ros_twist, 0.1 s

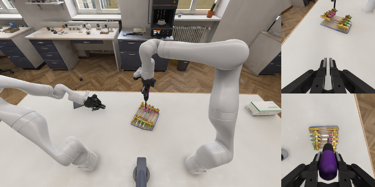R 438 -24 282, 0 0 -100, 91 -42 0, 35. L 438 333 98, 8 -77 -63, -99 -11 2, 7. Camera -81 2 826, 68 2 -73, 3 -100 0

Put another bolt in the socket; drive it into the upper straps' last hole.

right_twist: {linear: {x: 0.024, y: -0.087, z: -0.075}, angular: {x: 0.02, y: -0.02, z: 0.04}}
right_gripper: {position: 0.000}
left_twist: {linear: {x: 0.081, y: 0.205, z: -0.009}, angular: {x: 0.65, y: 0.08, z: 0.01}}
left_gripper: {position: 0.009}
